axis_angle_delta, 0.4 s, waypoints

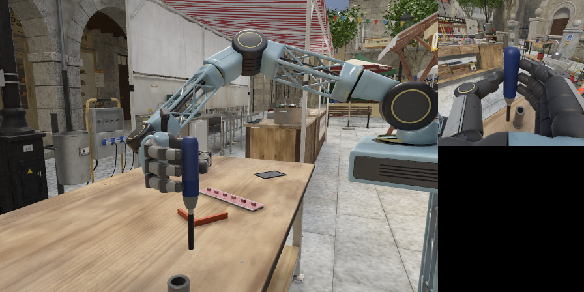R 411 584 1046, -87 50 -3, 50 87 -1, 25, tips 0 -26 175, 30 23 178, 0 23 178, -30 23 177. Base. Camera 82 1012 1177, 51 -84 -16, -86 -52 0

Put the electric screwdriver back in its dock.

position: -1.0 6.1 -1.0; rotation: 0.30 0.86 -0.42 1.4; gripper: 1.0; thumb: 0.0 2.3 -0.9; index: 0.0 -1.4 -0.5; middle: 0.0 -1.3 -0.5; ring: 0.0 -1.5 -0.5
base: 0.0 0.0 0.0
